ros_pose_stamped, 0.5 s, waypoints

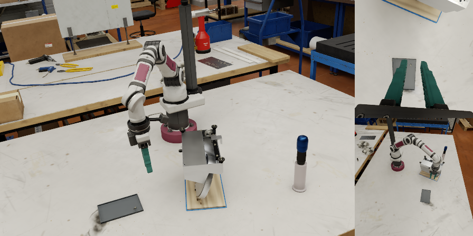R 427 -265 169, -1 5 -100, 99 -10 -2, 26. Camera 1382 -471 818, -85 29 -45, 37 92 -10
pose: {position: {x: 0.4267, y: -0.2651, z: 0.1689}, orientation: {x: -0.741, y: -0.671, z: -0.011, w: 0.023}}
gripper: {position: 0.0260}

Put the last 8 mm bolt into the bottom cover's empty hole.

pose: {position: {x: 0.4133, y: -0.3298, z: 0.0656}, orientation: {x: -0.665, y: -0.744, z: -0.042, w: 0.049}}
